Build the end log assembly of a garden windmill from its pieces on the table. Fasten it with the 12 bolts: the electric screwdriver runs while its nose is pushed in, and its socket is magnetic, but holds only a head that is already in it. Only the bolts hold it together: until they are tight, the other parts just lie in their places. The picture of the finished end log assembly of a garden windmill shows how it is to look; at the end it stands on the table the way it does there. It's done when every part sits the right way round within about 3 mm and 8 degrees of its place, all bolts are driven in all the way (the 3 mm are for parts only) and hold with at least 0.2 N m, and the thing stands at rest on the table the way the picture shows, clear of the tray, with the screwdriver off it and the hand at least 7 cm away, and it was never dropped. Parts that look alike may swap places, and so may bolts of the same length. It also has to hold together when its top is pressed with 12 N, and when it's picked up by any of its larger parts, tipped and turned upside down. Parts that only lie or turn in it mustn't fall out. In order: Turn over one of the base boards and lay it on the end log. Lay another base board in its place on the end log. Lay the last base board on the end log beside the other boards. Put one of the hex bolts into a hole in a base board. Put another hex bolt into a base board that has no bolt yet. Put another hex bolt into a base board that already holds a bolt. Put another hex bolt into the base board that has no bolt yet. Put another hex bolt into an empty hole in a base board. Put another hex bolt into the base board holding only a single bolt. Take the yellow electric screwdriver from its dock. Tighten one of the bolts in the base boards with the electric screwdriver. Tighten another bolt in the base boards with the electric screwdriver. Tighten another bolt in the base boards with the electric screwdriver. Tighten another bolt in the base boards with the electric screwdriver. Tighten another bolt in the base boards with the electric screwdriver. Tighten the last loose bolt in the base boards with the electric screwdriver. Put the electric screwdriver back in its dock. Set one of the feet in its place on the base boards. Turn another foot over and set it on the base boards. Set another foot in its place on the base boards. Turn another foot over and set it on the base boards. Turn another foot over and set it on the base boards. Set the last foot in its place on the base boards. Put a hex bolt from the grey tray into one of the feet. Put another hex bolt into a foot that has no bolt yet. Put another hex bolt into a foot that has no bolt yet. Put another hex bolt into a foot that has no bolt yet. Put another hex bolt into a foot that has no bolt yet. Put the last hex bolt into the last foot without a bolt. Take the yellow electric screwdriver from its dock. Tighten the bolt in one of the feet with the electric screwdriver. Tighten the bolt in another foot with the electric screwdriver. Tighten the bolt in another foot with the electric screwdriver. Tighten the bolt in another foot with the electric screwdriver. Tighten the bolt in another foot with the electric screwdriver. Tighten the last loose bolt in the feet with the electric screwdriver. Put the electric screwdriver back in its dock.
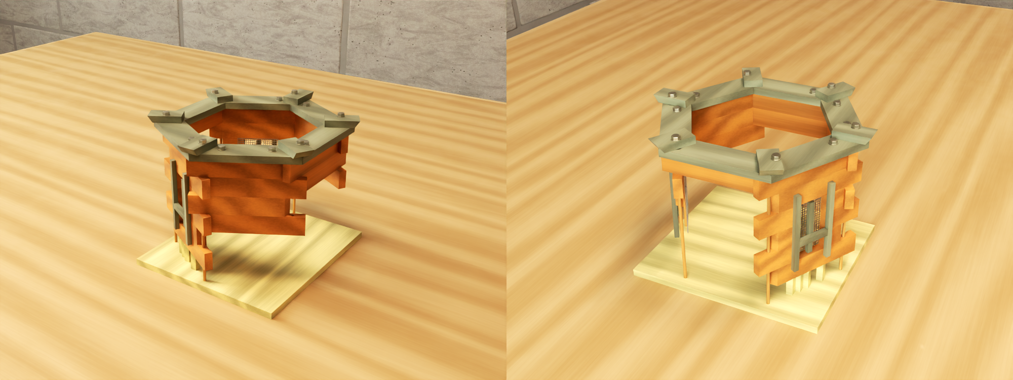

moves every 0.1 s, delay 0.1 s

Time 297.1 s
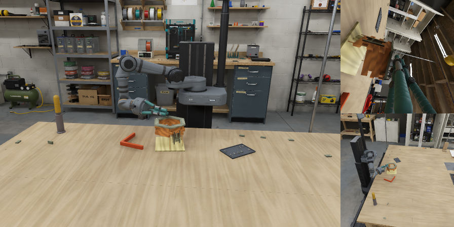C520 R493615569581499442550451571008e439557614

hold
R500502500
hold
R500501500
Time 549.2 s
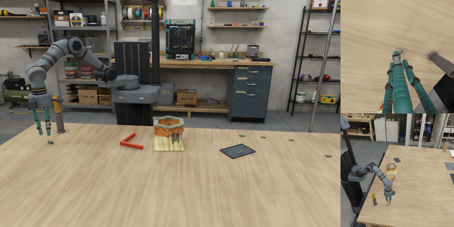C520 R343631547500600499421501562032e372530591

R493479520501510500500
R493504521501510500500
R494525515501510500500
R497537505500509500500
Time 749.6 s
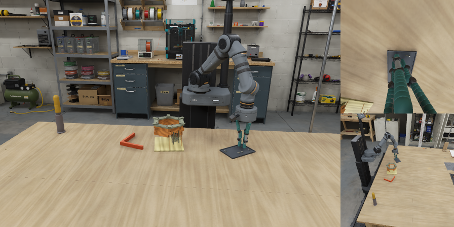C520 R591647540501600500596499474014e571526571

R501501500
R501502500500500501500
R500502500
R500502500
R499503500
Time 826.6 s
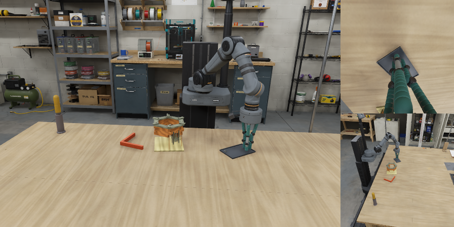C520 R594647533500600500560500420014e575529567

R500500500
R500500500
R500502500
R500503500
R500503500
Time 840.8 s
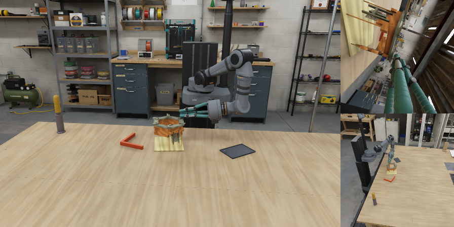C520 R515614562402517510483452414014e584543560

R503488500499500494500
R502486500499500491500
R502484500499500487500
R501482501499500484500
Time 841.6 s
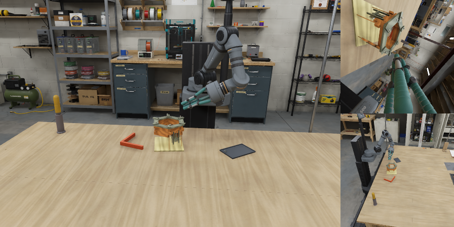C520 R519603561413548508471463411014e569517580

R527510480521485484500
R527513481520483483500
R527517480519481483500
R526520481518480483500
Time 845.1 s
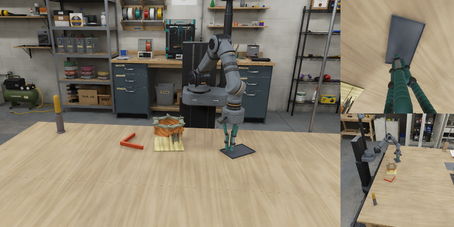C520 R572645529500600499599500489014e559526565

R497503501500498500500
R498502500
R499502500
R500503500
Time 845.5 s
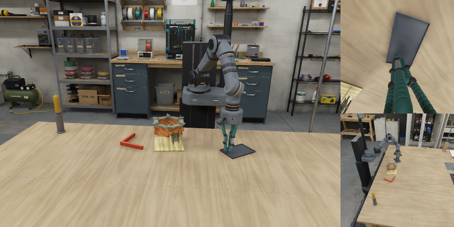C520 R571646529500600500600500492014e558527565

hold
R500502500
hold
R500502500
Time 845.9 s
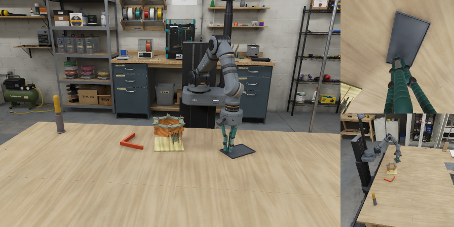C520 R571647529500600500600500492014e558528564

R501502500
R500500500
hold
R500500500
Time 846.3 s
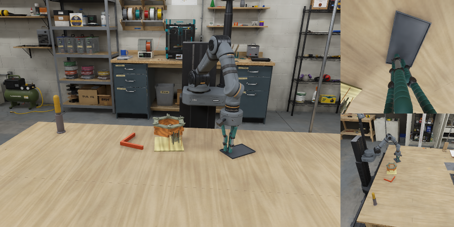C520 R571647529500600500600500492014e558528564

hold
hold
hold
hold
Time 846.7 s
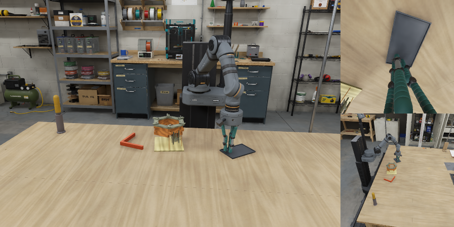C520 R571647529500600500600500492014e558528564

R500501500
hold
R502502501500505500500
R503502502500511500500
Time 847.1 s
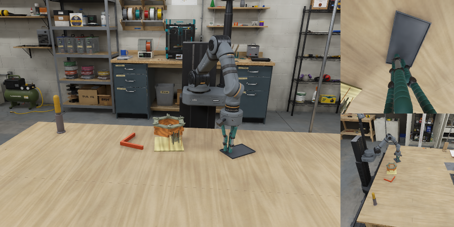C520 R571647529500600500600500492014e558528564

R504502503500515500500
R504502503500516500500
R504501503500515500500
R504501503500515500500
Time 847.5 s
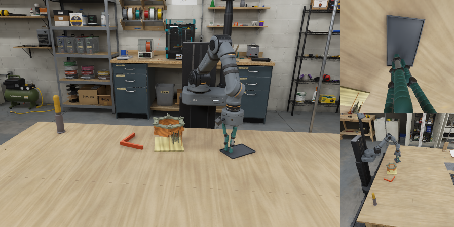C520 R572647529500600499596500473014e559527564

R503501503500515500500
R503501502500515499500
R502500501500510499500
R501499501500504500500
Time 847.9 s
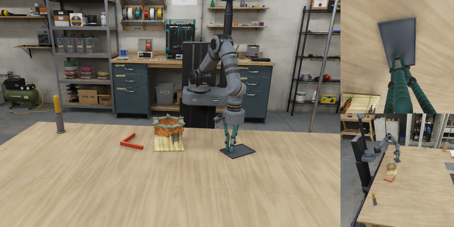C520 R574647531500600499588499452014e561527565

R501497500
R501494500
R502492502
R505492504
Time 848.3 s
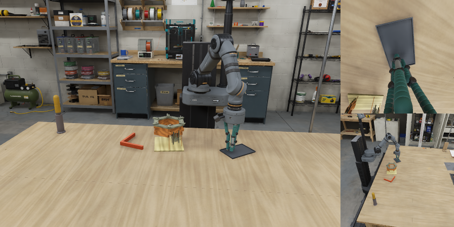C520 R574646531500600499586499449014e561526566

R506495504
R505498503
R503499502
hold
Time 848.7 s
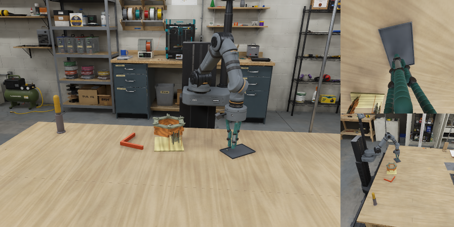C520 R576643532500600499586499449014e562524568

hold
hold
hold
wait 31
R499501499500498500500
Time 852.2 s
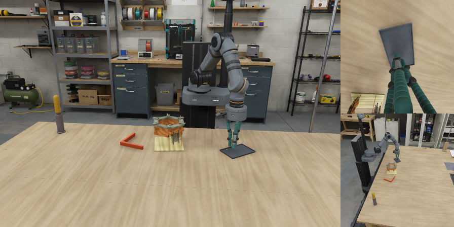C520 R576643532500600499586499449014e562524568

R495502497501494500500
R492504496501491500500
R491504495500490500500
R492504496500490500500
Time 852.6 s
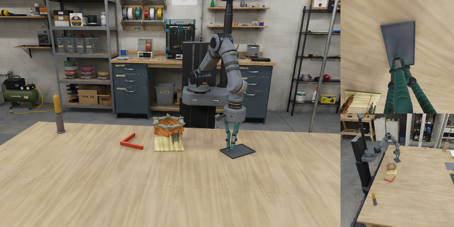C520 R574644531500600500591500458014e561525567

R493504497500491500500
R494505498500494500500
R497504499
R499503500
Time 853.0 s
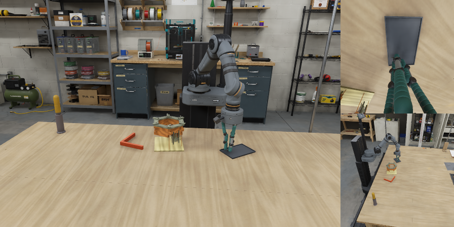C520 R571646530500600500595500468014e559527565

hold
R500501500
hold
hold
hold
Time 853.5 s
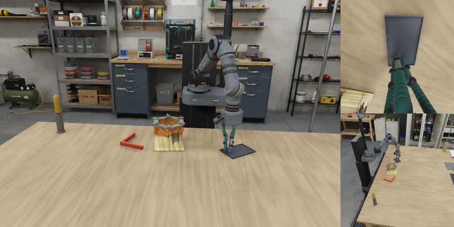C520 R571647530500600500595500468014e559527565

R500501500
R500502500499500500500
R500502500
R500502501
R500502500
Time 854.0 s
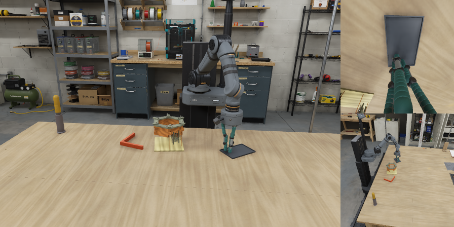C520 R571648530500600499595500468014e559527565

R500502500
R500502499
hold
R500501499
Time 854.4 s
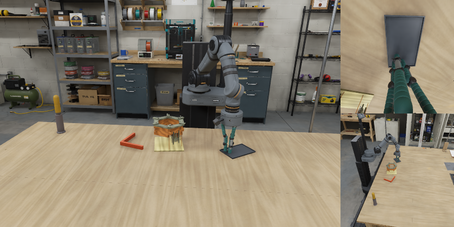C520 R571649530500600499595500468014e559528564

R500502500
R500500500
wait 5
R500500500500500500495
hold
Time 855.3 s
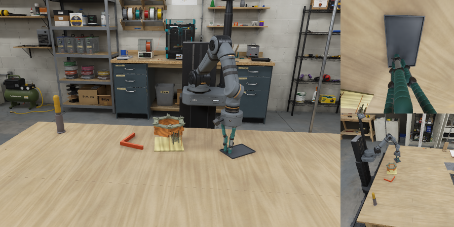C520 R571649530500600499595500468014e559528564

hold
R500500500500500500497
hold
hold
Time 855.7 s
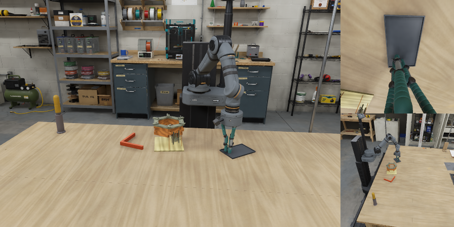C520 R571649530500600499595500468009e559528564

hold
hold
hold
hold
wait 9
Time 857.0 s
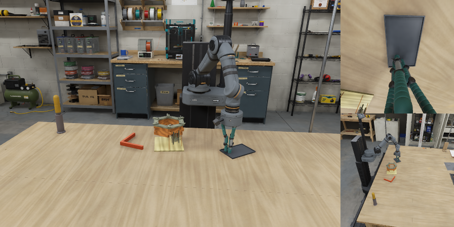C520 R571649530500600499595500468009e559528564

R500500500500500500495
R500499500
R500497500
R500495500
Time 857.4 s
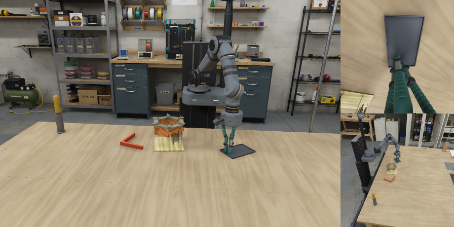C520 R571649530500600499595500468009e559528564

R500493501
R500486501
R500479500
R499480500
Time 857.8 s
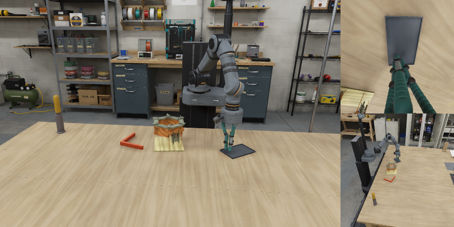C520 R571645530500600499595500468009e558525566

R499486499
R500493499
hold
hold
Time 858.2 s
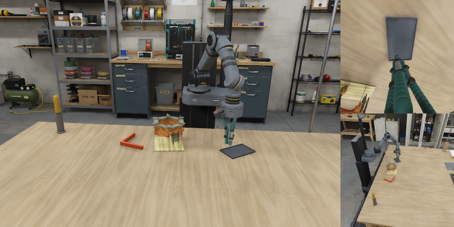C520 R571638530500600499595500468009e557522569

hold
B500499500
B501490500
B501476500
B500461500
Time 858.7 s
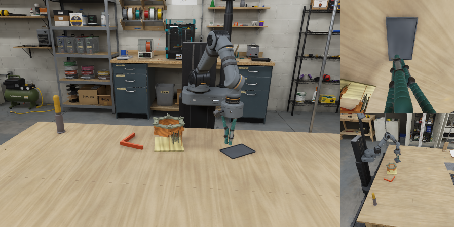C520 R570638530500600499595500468009e556522569

B500453500
R498500500500500499500 B500454501
B500463501
R502500500 B500479500
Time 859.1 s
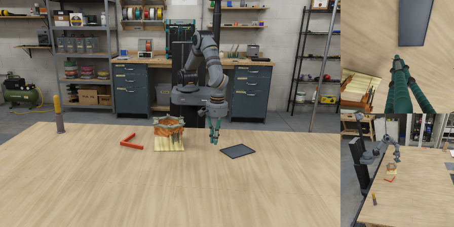C520 R551638532500600499595499468009e537522571

hold
hold
hold
hold
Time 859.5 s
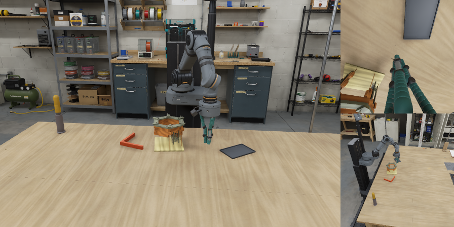C520 R546638532500600499595499468009e532522572

R499500500
hold
hold
hold
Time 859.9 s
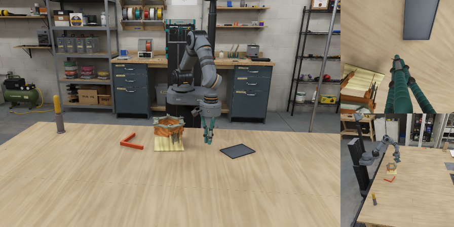C520 R546638532500600499595500468009e532522572

hold
hold
hold
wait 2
R497495499499505499500
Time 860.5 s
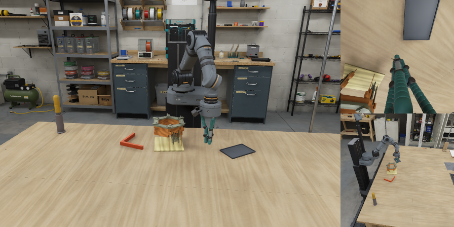C520 R546638532500600499595500468009e532522572

R493489497499512498500
R488485496498521495500
R485483495498530493500
R482482494498536492500
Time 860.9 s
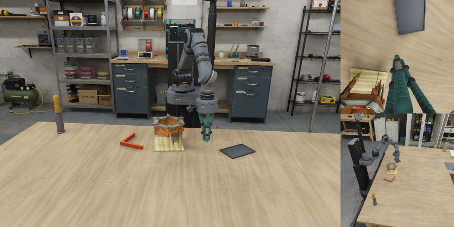C520 R543633531505600496584494447009e528520574

R480482495499538491500
R479483495500539490500
R479483496501539489500
R481483496502539488500
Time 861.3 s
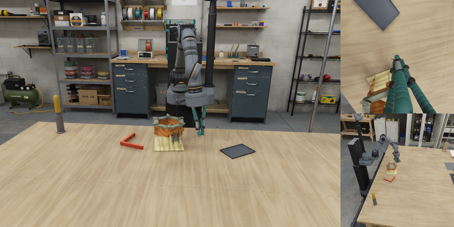C520 R534625529515598489539484409009e518515581

R483483497503538487500
R484484499504538486500
R484484500505538486500
R485484500506537485500
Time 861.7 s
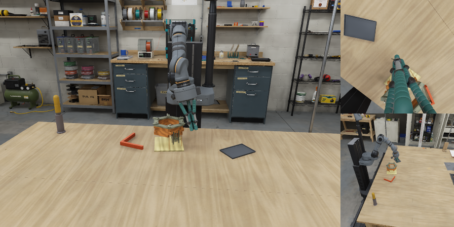C520 R526618528525595481479486403009e510512587

R485484501507536484500
R484486501508536484500
R482490502509536483500
R482495503510535482500
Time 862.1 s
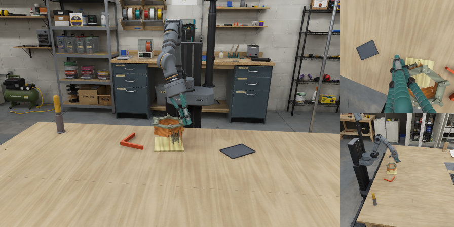C520 R519612528535590474429507430009e504510593

R481499503511534482500
R481500505512533481500
R481499508513533480500
R482499511514533480500
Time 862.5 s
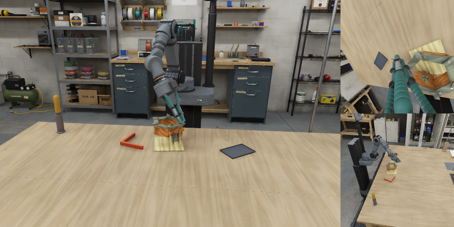C520 R511611530545583467411539477009e496510595

R483498511515531479500
R485498512516530479500
R485497513516530478500
R486496514517529478500
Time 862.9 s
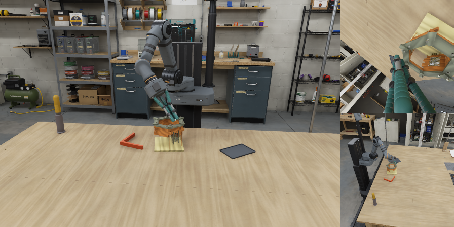C520 R504610536553575461430565529009e488511597

R486496515518528477500
R486495514519527476500
R486494514520526475500
R486493515521524475500
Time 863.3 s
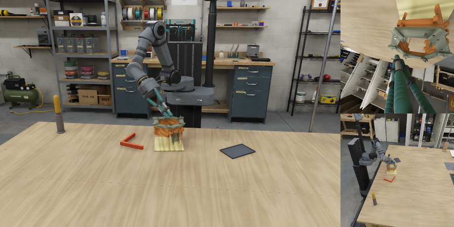C520 R498608542561565455477569569009e479512600

R486493515521523475500
R486494515521523475500
R486494515522522474500
R485495515523521473500
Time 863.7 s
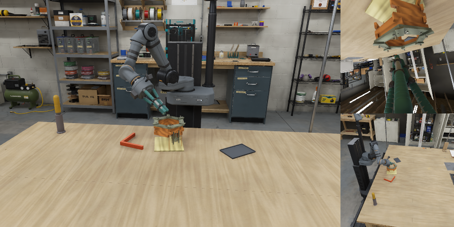C520 R492605549568555451528543586009e469514603

R485496515524519473500
R485495515524518473500
R484495514523516474500
R484497513521514476500
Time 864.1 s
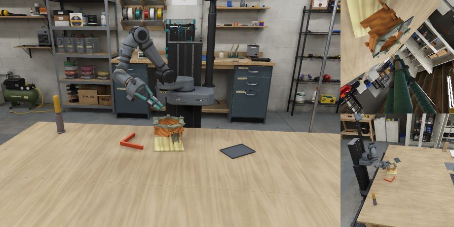C520 R485603555573543447561493579009e457518607

R486499511519511479500
R489500508514508484500
R493500506510506489500
R496500504506504493500
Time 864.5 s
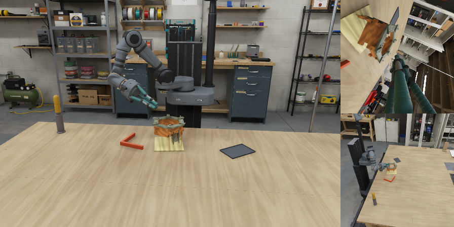C520 R479602560576535446564457563009e447523610

hold
R500500500501500500500
hold
hold
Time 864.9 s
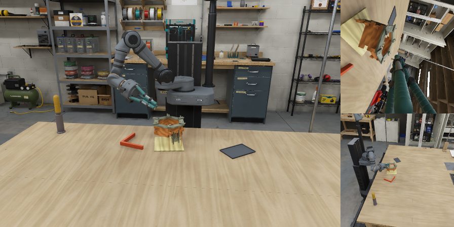C520 R479602561576534445564452560009e446524611

hold
hold
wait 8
R500502500499500499500
R500506499497500497500
